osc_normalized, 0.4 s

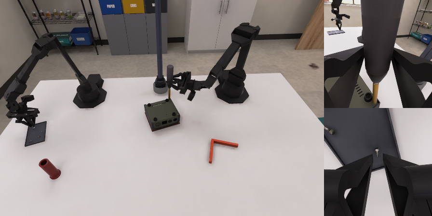R 307 -728 28, 1 0 -100, 3 -100 0, 14. L 182 49 212, -35 -93 -10, -94 35 1, 35. Camera 974 6 810, -70 0 -71, 2 100 -2

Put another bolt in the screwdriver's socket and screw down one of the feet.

[-0.004, 0.007, -0.075, 0.000, 0.000, 0.000, 0.57, 0.000, 0.000, 0.000, 0.000, 0.000, 0.000, 0.26]
